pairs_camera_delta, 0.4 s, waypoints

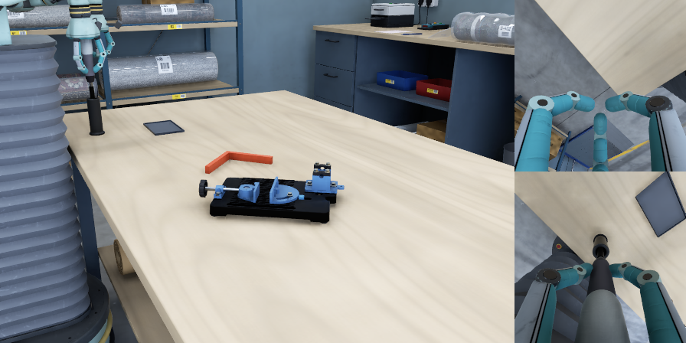R -512 -312 1549, 2 93 37, 73 24 -64, 20, tips 0 -20 146, 16 11 146, -14 7 145. L -575 -417 1860, 0 94 34, 30 32 -90, 17, tips 0 16 133, 15 -9 133, -14 -8 133. Base. Camera 438, -1 -94 -34

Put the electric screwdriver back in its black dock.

R: position x=+0 y=+49 z=+18 rotation rx=-0.2 ry=-0.1 rz=+0.1 grip=-15 thumb thumb_x=+0 thumb_y=+24 thumb_z=-14 index index_x=-28 index_y=-22 index_z=-23 middle middle_x=+28 middle_y=-16 middle_z=-21 | L: position x=+0 y=+1 z=-1 rotation rx=-0.3 ry=+0.4 rz=-0.1 grip=-1 thumb thumb_x=+0 thumb_y=+0 thumb_z=+0 index index_x=+0 index_y=+0 index_z=+0 middle middle_x=+0 middle_y=+0 middle_z=+0 | base forward=+0 left=+0 turn_left=+0.0
